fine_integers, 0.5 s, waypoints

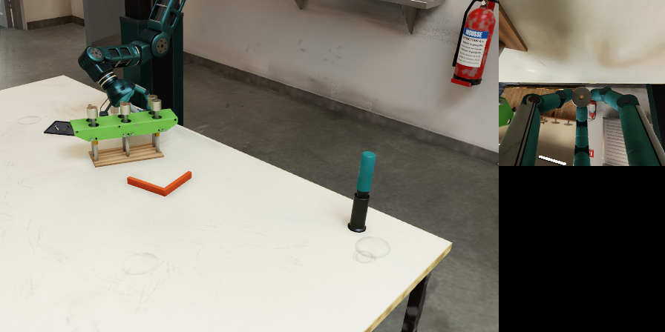R 208 -316 837, 25 70 -67, -79 55 28, 24, tips 0 -24 152, 20 12 153, -11 6 149. Base. Camera 1596 -1465 1572, -56 69 -46, 76 65 5
20768,-31587,83735,-9988,22359,7859,2354,0,-2401,15237,2010,1161,15258,-1125,649,14945,0,0,0

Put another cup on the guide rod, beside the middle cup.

23340,-37241,91020,-16261,22608,2428,855,0,-963,14659,510,-240,14353,-628,151,14625,-5,0,-2
